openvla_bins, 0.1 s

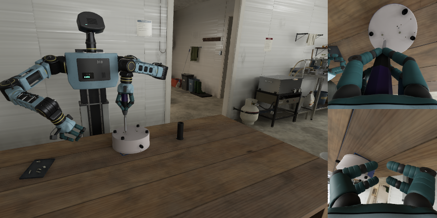R -426 149 963, 33 71 62, -92 11 37, 15, tips 19 -15 109, 19 15 109, -19 15 109, -19 -15 109. L -209 -8 1034, -10 96 27, 99 7 14, 0, tips 20 7 128, 19 -8 129, -19 -7 129, -19 8 129. Base. Camera 1320, 2 -95 -30

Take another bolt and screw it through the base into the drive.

120 132 125 134 147 150 36 128 128 128 128 128 128 128 128 128 128 128 128 128 128 128 128 128 128 0 128 128 128 128 128 128 128 128 128 128 128 128 128 128 128
